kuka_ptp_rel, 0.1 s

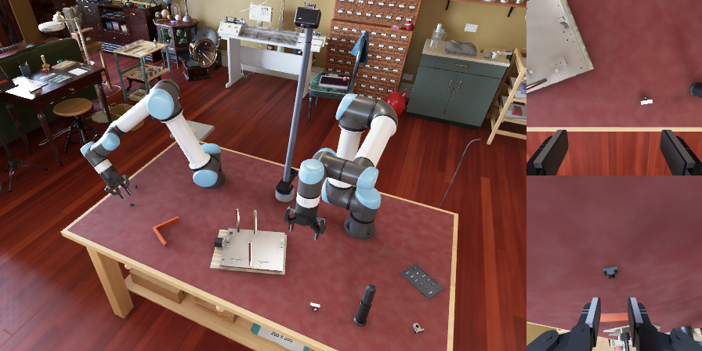R joints -66 23 106 91 72 -148, 417 -711 70, 4 65 -76, -98 19 11, 28. L joints 4 -6 101 95 90 4, 498 259 313, 2 0 -100, 0 100 0, 85. Camera 1371 488 1252, -72 -33 -61, -42 91 2

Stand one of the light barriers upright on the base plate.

R: PTP_REL {A1 0.90, A2 -1.40, A3 1.49, A4 2.85, A5 1.41, A6 7.64}
R: GRIP(26.6)
